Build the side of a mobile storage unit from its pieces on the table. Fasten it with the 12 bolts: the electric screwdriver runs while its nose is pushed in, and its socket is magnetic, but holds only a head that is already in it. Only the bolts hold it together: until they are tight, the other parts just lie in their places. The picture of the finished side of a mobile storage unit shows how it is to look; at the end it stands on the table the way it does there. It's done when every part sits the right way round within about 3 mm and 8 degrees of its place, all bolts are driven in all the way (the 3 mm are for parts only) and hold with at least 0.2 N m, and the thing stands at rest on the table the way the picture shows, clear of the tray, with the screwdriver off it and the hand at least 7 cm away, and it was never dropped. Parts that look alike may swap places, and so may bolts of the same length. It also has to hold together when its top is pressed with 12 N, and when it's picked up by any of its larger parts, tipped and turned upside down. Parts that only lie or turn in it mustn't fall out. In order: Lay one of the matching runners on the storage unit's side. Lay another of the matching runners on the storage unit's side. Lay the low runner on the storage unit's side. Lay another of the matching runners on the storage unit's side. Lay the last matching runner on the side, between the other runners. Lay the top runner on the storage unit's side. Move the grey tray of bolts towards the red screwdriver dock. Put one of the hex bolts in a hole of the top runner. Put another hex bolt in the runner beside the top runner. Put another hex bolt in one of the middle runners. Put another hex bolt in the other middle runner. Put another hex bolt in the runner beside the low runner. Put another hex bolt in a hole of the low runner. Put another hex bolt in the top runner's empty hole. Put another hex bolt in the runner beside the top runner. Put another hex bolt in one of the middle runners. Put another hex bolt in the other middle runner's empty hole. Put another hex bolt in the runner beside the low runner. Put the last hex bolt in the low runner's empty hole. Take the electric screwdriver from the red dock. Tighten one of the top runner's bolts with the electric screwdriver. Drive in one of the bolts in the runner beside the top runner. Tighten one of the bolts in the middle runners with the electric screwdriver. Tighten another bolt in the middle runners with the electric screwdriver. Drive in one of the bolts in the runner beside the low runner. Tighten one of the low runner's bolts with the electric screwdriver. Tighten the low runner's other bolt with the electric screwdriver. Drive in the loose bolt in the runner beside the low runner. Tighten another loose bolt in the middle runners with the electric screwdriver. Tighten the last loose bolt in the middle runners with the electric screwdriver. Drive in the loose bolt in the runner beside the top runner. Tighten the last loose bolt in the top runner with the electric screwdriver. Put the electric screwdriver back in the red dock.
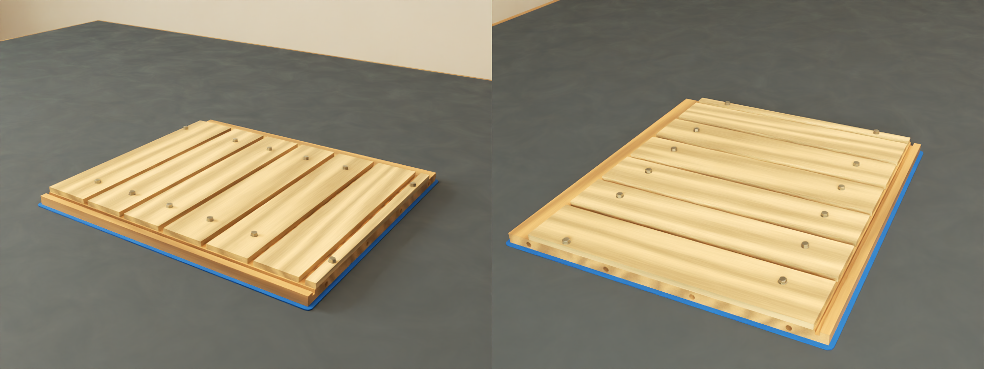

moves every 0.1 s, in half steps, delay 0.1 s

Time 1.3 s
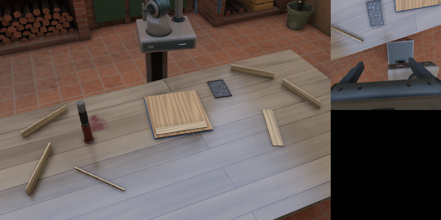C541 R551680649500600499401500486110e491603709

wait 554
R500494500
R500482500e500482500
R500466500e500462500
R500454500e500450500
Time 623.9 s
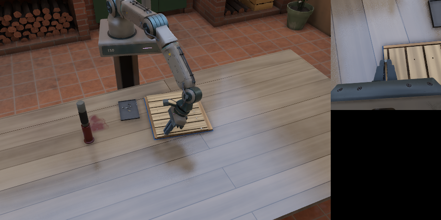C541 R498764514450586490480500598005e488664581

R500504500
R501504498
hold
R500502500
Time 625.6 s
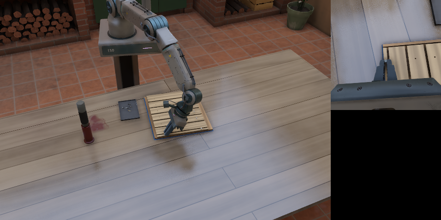C541 R498766515450586490480500598005e488666581

R500500500
hold
hold
hold
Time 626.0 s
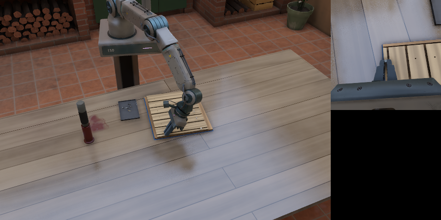C541 R498766515450586490480500598005e488666581

hold
R500500500500500500514
R500500500500500500505
hold
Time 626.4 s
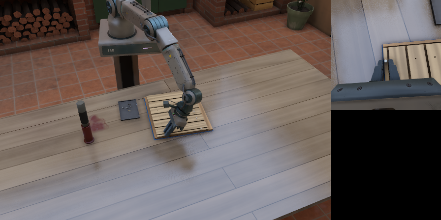C541 R499766515450586490480500598012e488666581

hold
hold
hold
hold
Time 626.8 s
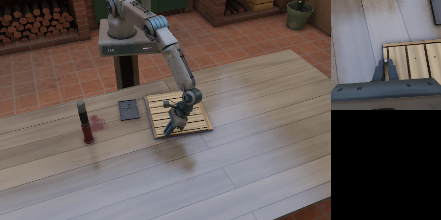C541 R499766515450586490480500598010e488666581

hold
hold
hold
hold
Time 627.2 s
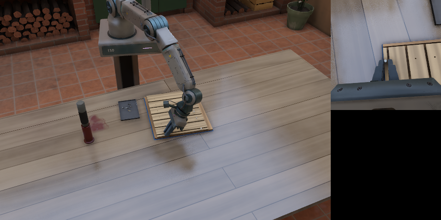C541 R499766515450586490480500598010e488666581

hold
hold
hold
hold
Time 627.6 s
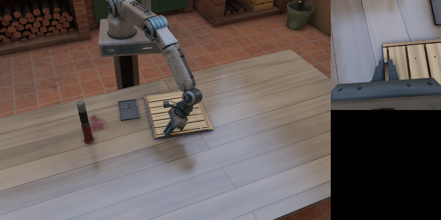C541 R499766515450586490480500598010e488666581

hold
hold
hold
hold
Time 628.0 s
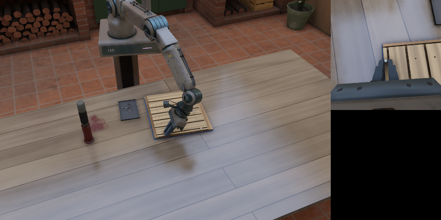C541 R499766515450586490480500598010e488666581

hold
hold
hold
hold
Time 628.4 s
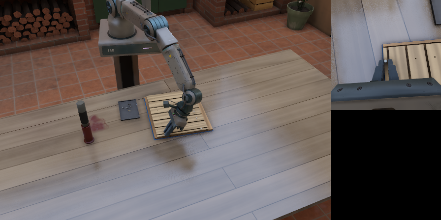C541 R499766515450586490480500598010e488666581

hold
hold
hold
hold
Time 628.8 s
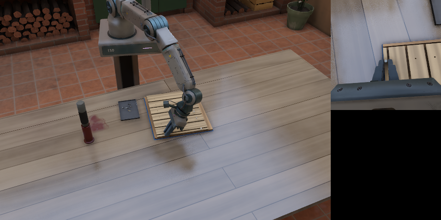C541 R499766515450586490480500598010e488666581

hold
hold
hold
hold
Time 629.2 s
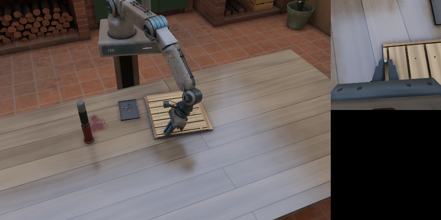C541 R499766515450586490480500598010e488666581

hold
hold
hold
hold
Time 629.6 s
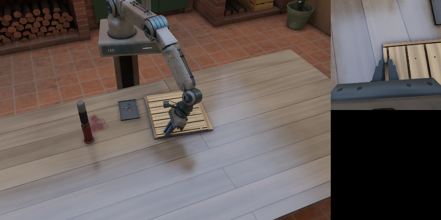C541 R499766515450586490480500598010e488666581

hold
hold
hold
hold
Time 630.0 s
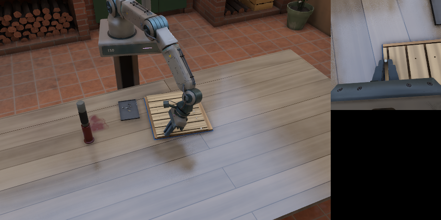C541 R499766515450586490480500598010e488666581

hold
hold
hold
hold
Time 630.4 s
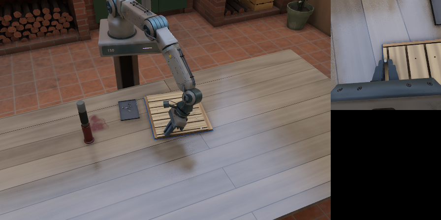C541 R499766515450586490480500598010e488666581

hold
hold
R500496500
R497492500500500497500
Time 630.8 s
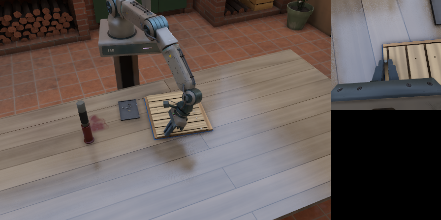C541 R499766515450586490480500598010e488666581

R489484509501500491500
R477478518504502483500
R460476533505506472500
R444478546507508461500
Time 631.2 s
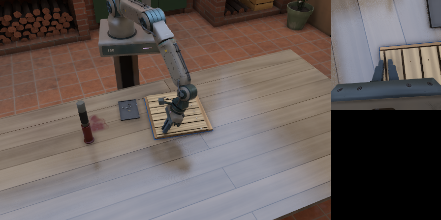C541 R494762519461592492482501598010e481651580

R435482555509508452500
R433490561509508448500
R434498564509510445500e336436483
R433500565509510445500
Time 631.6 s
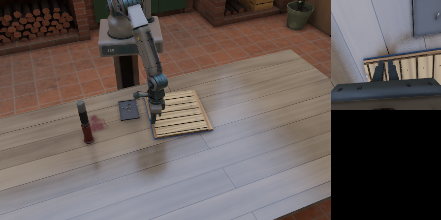C541 R480760531497600500488500599010e453632577

R430494561506508446500
R430492558506508446500e299502516
R427496556504510445500e296528531
R427504556503510446500
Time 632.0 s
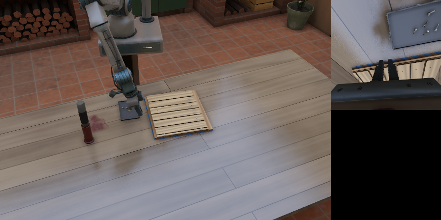C541 R464759544535593502495500600010e412631580

R427512556503508446500e292586564
R429516553502508448500
R439524545500508454500
R451526539499506463500
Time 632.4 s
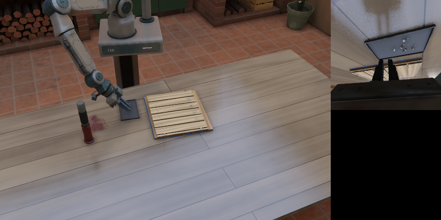C541 R449762556567575500501499600010e372651596

R470520525498504474500
R485512514500502486500
R495506507
R499504502501500498500
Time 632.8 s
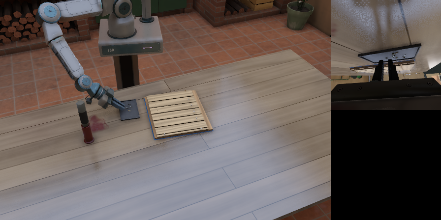C541 R445765560576565499502499600010e362662604

hold
R500500500
hold
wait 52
R504500501
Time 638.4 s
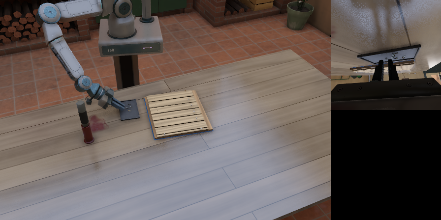C541 R445766560576565499502499600010e362662604

R509502501
R513504499
R516506499
R518506498
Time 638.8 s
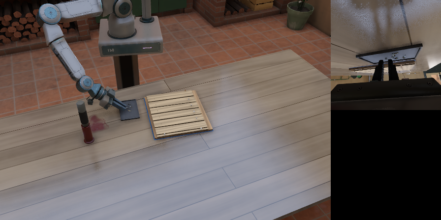C541 R448766560576565499502499600010e363663603

R521506498
R518504498
R513504499
R508504499
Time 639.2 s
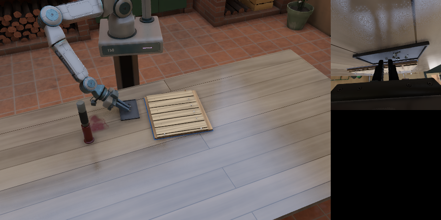C541 R451767559576565499502499600010e364664600

R506506499
hold
R502504501
R502504501
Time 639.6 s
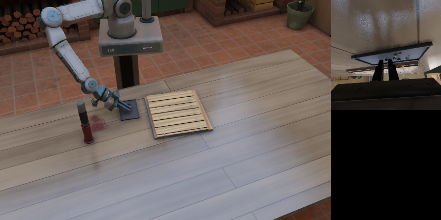C541 R452768559576565499502499600010e365665600

R503504500
hold
R502502501
hold
hold
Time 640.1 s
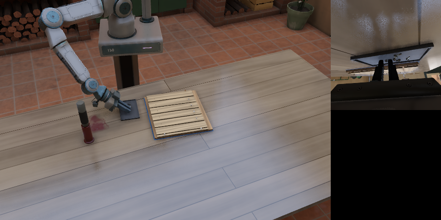C541 R453769559576565499502499600010e365666599

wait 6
R499500502
R496498502
R496498502
R496498502
hold
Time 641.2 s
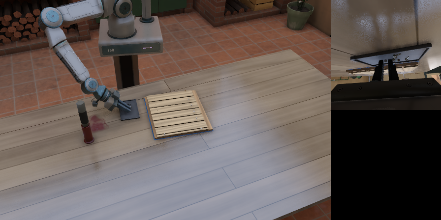C541 R452769560576565499502499600010e364665600

hold
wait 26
R502502501
R503502500
R504502498500500500496
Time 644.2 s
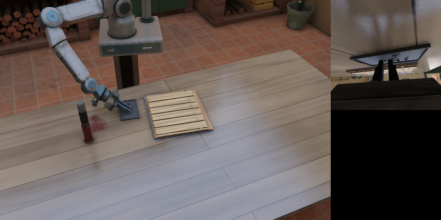C541 R452769560576565499502499600010e364665600

hold
R502500501500500500497
hold
R500502500
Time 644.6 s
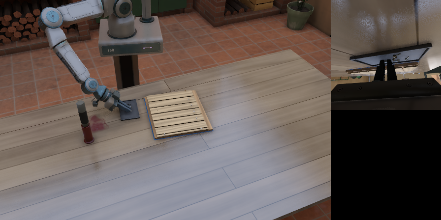C541 R453769560576565499502499600005e365666600

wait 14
R501500498
R501498498
R504490498499502504500
R512476494500502510500
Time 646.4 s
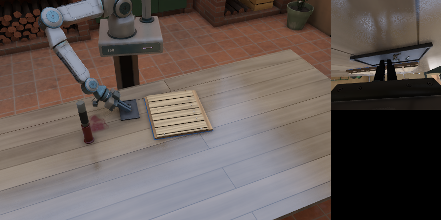C541 R453768559575566498503499600005e365664599

R522466486501504520500
R536462476502506533500
R547464472503508541500
R548474470504508544500
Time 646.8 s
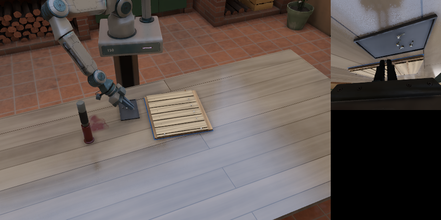C541 R460761555559581496507499600005e384642588

R546482469504508544500e685396448
R545490470505508542500
R543496474505508542500
R543500474504508539500
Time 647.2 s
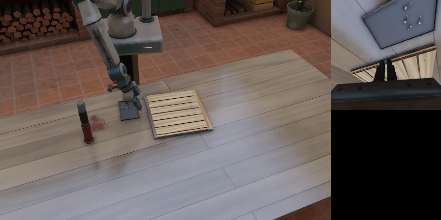C541 R470758549531595497514499599005e425624580

R541500473504508539500
R539500471506508541500
R543500469508508545500e678522531
R546502469511508551500
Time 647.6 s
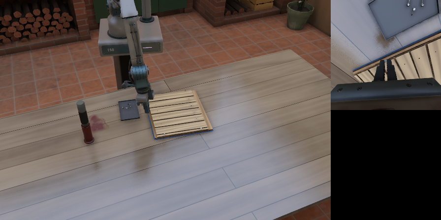C541 R479758542501600500520500598005e464623584

R548504465511508554500
R553506466511510554500
R549512468512510550500
R541518473510508541500
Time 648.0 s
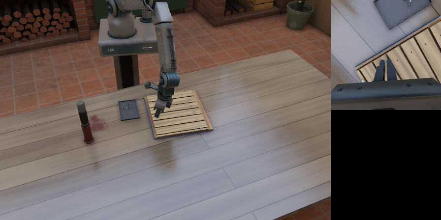C541 R491759535464593510527500596005e493643590

R527522482508504530500
R510522492506502516500
R501516498
R497510500
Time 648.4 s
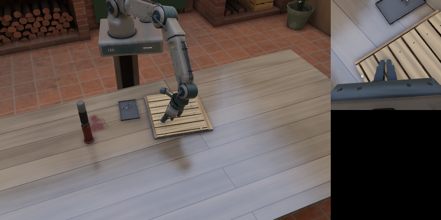C541 R495763533452586515529500596005e497658589

R497504500500500500500
hold
hold
hold
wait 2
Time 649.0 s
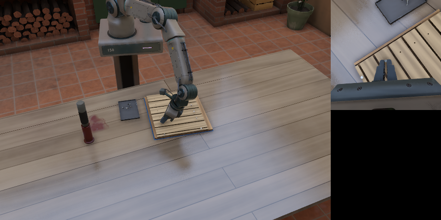C541 R495763533452586515529500596005e497658589

hold
hold
hold
hold
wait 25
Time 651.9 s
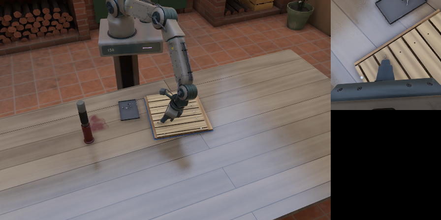C541 R495763533452586515529500596000e497658589

hold
hold
hold
hold
